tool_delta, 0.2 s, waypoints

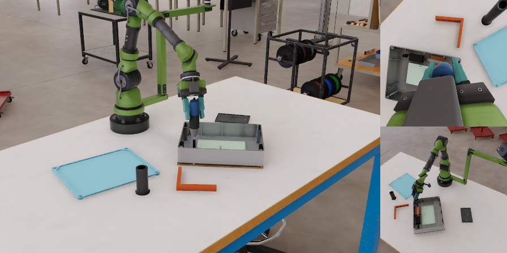R 18 619 1562, 12 88 -45, -97 0 -26, 42. Camera 803, 0 39 92, 100 0 0

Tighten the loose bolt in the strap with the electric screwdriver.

R501501499500500500460
